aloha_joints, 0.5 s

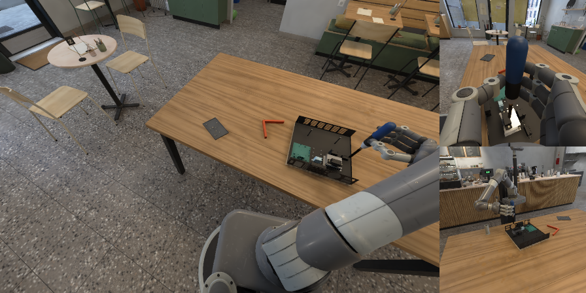R joints 52 49 -15 81 13 145 -108, 510 -339 270, 53 83 -19, 84 -54 2, 25, tips 0 -24 175, 30 24 177, 0 25 177, -30 24 178. Torso joints 691. Base. Head 12 56. Camera 10 171 788, 55 12 -83, 21 -98 0
[0.906, 0.863, -0.267, 1.420, 0.222, 2.523, -1.884, 0.17, 0.000, -0.024, 0.175, 0.030, 0.024, 0.177, 0.000, 0.025, 0.177, -0.030, 0.024, 0.178, 0.691, 0.000, 0.000, 0.000, 0.209, 0.977]

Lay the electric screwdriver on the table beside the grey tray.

[0.772, 0.760, -0.264, 1.590, 0.379, 2.350, -1.782, 0.07, 0.000, -0.001, 0.166, 0.030, 0.013, 0.173, 0.000, 0.012, 0.174, -0.030, 0.009, 0.173, 0.690, 0.000, 0.000, 0.000, 0.209, 0.977]
